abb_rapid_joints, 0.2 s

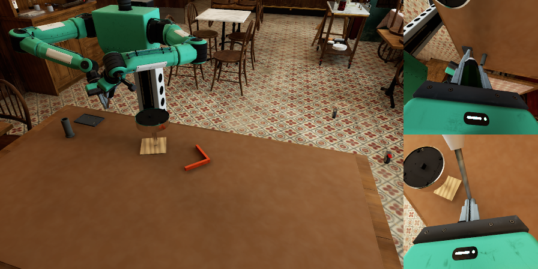R joints 93 18 -105 111 -125 48 -126, 539 112 218, 37 52 -77, 81 -58 0, 2. L joints 94 45 -89 84 130 -90 116, 598 193 334, -35 -50 -79, 93 -31 -21, 33. Torso joints 659. Base. Camera 1484 879 864, -78 -23 -59, -29 96 0
T_ROB_R: MoveAbsJ [92.7,18.2,-104.9,111.2,-124.8,47.7,-125.9], vmax, fine, tool0;
T_ROB_R: g_MoveTo 1.5;
T_ROB_L: MoveAbsJ [93.6,44.6,-89.1,83.9,130.2,-90.0,116.1], vmax, fine, tool0;
T_ROB_L: g_MoveTo 32.5;
Set_torso [658.8];
Set_base [0.0,0.0,0.0];

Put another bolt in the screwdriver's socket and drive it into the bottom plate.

T_ROB_R: MoveAbsJ [92.9,18.1,-104.7,111.0,-124.3,47.7,-126.2], vmax, fine, tool0;
T_ROB_R: g_MoveTo 0.0;
T_ROB_L: MoveAbsJ [93.6,44.7,-89.1,84.0,130.2,-89.9,116.1], vmax, fine, tool0;
T_ROB_L: g_MoveTo 0.3;
Set_base [0.0,-0.2,0.0];
